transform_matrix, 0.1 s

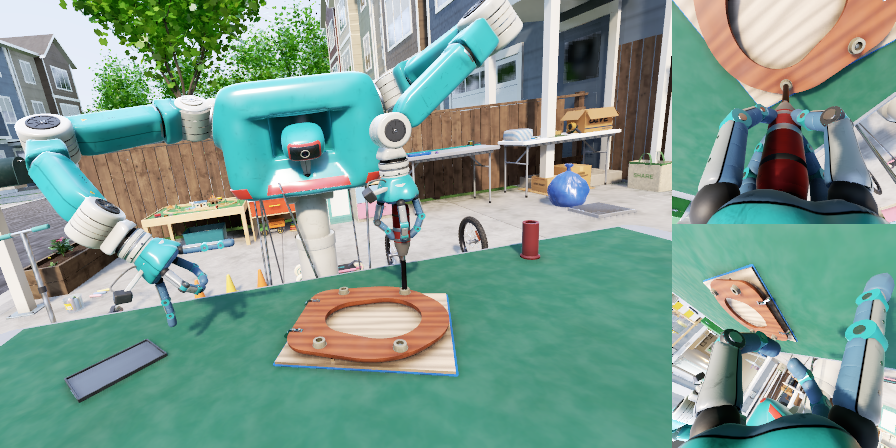R 409 -227 129, -7 70 -71, -99 -10 -1, 16, tips 0 -14 111, 94 0 111, 0 15 111, -96 0 109. L 359 173 158, -1 5 -100, -11 -99 -4, 24, tips 0 19 121, 18 0 122, 0 -18 122, -20 0 122. Base. Camera 1055 -23 382, -96 8 -25, 12 99 -12
right matrix: 0.076 -0.995 -0.068 0.409 -0.703 -0.102 0.704 -0.227 -0.707 -0.006 -0.707 0.129; gripper: 0.016; thumb: 0.000 -0.014 0.111; index: 0.094 0.000 0.111; middle: 0.000 0.015 0.111; ring: -0.096 0.000 0.109
left matrix: 0.994 -0.107 -0.014 0.359 -0.106 -0.993 0.046 0.173 -0.019 -0.044 -0.999 0.158; gripper: 0.024; thumb: 0.000 0.019 0.121; index: 0.018 0.000 0.122; middle: 0.000 -0.018 0.122; ring: -0.020 0.000 0.122
base: 0.000 0.000 0.000

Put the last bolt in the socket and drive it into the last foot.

right matrix: 0.076 -0.995 -0.068 0.409 -0.703 -0.102 0.704 -0.227 -0.707 -0.005 -0.707 0.129; index: 0.096 0.000 0.108
left matrix: 0.994 -0.110 -0.015 0.359 -0.109 -0.993 0.047 0.173 -0.020 -0.045 -0.999 0.164; gripper: 0.009; thumb: 0.000 -0.007 0.105; index: -0.018 0.000 0.093; middle: -0.003 0.018 0.092; ring: 0.017 0.000 0.094
